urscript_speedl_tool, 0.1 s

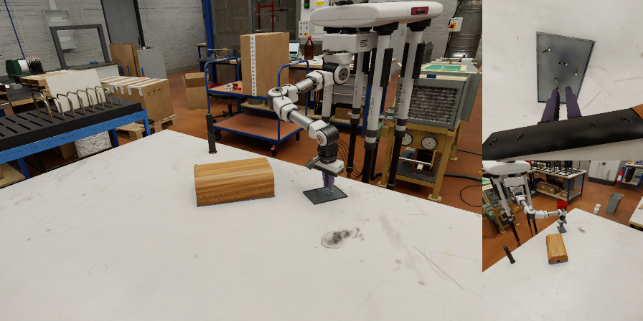R 316 619 1051, 12 99 12, -62 -2 79, 13. Base. Camera 661, -2 42 90, 100 5 0

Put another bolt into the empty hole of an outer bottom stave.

speedl(in_tool([-0.010, -0.013, 0.030, -0.01, -0.05, 0.02]), a=5)
rq_move(225)
set_base([0.000, 0.000, 0.00])
